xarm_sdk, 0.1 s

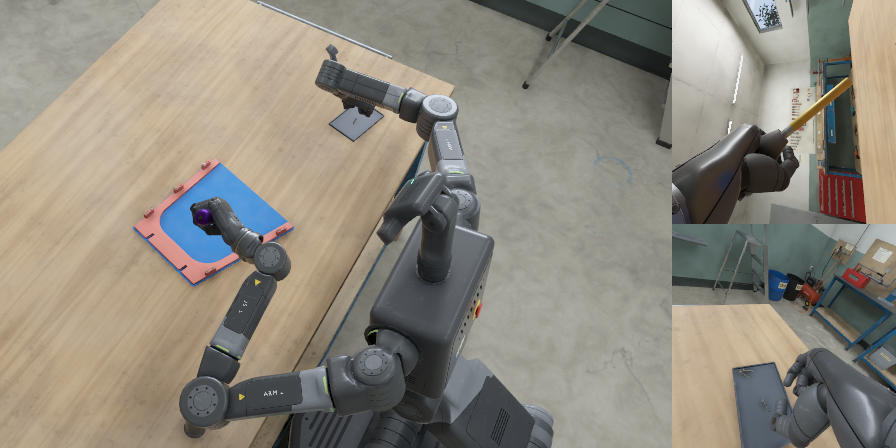R 454 -638 68, 10 -21 -97, -82 -57 3, 8, tips 18 30 107, 18 63 108, 6 44 74, -10 40 66, -21 39 59. L 565 83 297, 87 33 -36, -48 73 -49, 0, tips 36 -63 103, 20 -35 71, 5 -34 71, -9 -30 67, -21 -29 65. Base. Camera 4 879 1631, 17 -57 -80, -89 -43 12
right.set_servo_cartesian([454.3, -637.8, 68.3, 178.0, -13.3, -54.7])
right.set_gripper_position(73)
right.move_thumb(17.8, 30.3, 106.8)
right.move_index(17.9, 63.2, 107.9)
right.move_middle(6.1, 43.8, 74.4)
right.move_ring(-9.9, 40.1, 66.2)
right.move_little(-21.2, 39.1, 59.3)
left.set_servo_cartesian([564.8, 82.8, 297.2, -126.4, 52.7, -99.8])
left.set_gripper_position(0)
left.move_thumb(35.6, -62.5, 102.9)
left.move_index(19.6, -35.3, 71.0)
left.move_middle(5.5, -34.0, 70.7)
left.move_ring(-9.1, -29.6, 66.9)
left.move_little(-20.9, -28.8, 65.0)
base.move(0.0, 0.0, 0.0)

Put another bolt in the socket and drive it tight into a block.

right.set_servo_cartesian([454.5, -635.8, 70.2, 178.0, -13.3, -54.7])
right.move_thumb(17.9, 30.0, 106.9)
right.move_index(17.7, 63.0, 107.9)
right.move_middle(6.0, 43.8, 74.5)
right.move_ring(-9.9, 40.2, 65.6)
right.move_little(-20.7, 39.3, 58.7)
left.set_servo_cartesian([564.3, 85.3, 297.6, -126.8, 52.4, -100.1])
left.move_thumb(34.4, -64.9, 101.6)
left.move_index(20.6, -43.5, 57.1)
left.move_middle(4.5, -42.9, 57.7)
left.move_ring(-9.9, -40.7, 51.9)
left.move_little(-20.7, -39.7, 46.9)
base.move(0.0, 0.1, 0.0)
